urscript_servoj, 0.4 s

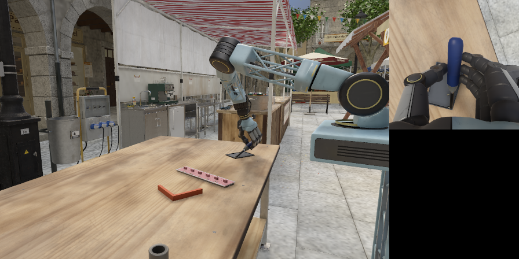R joints -5 70 -61 98 59 40 121, 598 -503 831, -10 -38 -92, -96 28 0, 25, tips 0 -25 175, 30 23 178, 0 23 177, -30 23 177. Torso joints 512. Base. Camera 81 1012 1177, 51 -84 -16, -85 -52 0
servoj([-0.0840, 1.2276, -1.0732, 1.7088, 1.0211, 0.6990, 2.1193])
rq_move(213)
set_thumb([0.000, -0.025, 0.175])
set_index([0.030, 0.023, 0.178])
set_middle([0.000, 0.023, 0.177])
set_ring([-0.030, 0.023, 0.177])
set_torso([0.512])
set_base([0.000, 0.000, 0.0000])

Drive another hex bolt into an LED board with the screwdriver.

servoj([-0.0894, 1.2284, -1.0731, 1.7101, 1.0194, 0.7002, 2.1202])
rq_move(238)
set_thumb([0.000, -0.001, 0.166])
set_index([0.030, 0.010, 0.174])
set_middle([0.000, 0.009, 0.172])
set_ring([-0.030, 0.010, 0.172])
set_base([0.000, 0.000, 0.0006])
